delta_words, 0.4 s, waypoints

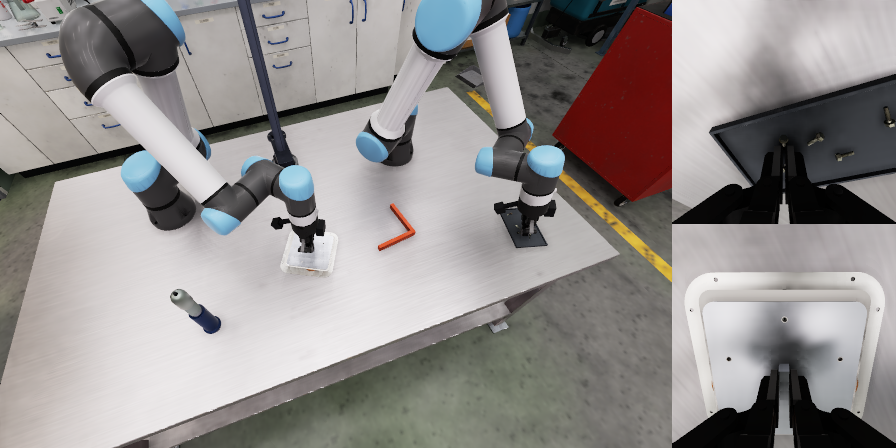R -109 787 483, 0 100 -1, 16 1 99, 7. L 557 798 533, 25 97 -7, 26 1 96, 2. Camera 829, -3 81 58, 100 4 0

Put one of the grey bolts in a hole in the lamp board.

R right 0 tipaway 0 open 16 L left 10 up 28 near 3 close 2
